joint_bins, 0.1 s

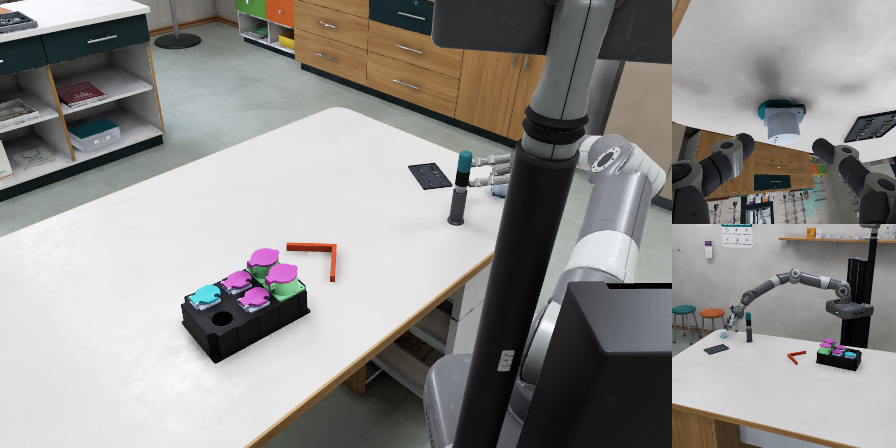R joints 34 71 38 54 -30 29 -109, 942 -197 72, 67 11 -73, 0 99 14, 61, tips 0 -43 176, 30 125 157, 0 41 178, -30 125 157. Torso joints 679. Base. Camera -494 347 915, 82 -2 -57, -2 -100 1

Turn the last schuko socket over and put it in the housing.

124 134 128 117 127 132 125 101 128 128 128 128 128 128 128 128 128 128 128 128 128 128 128 128
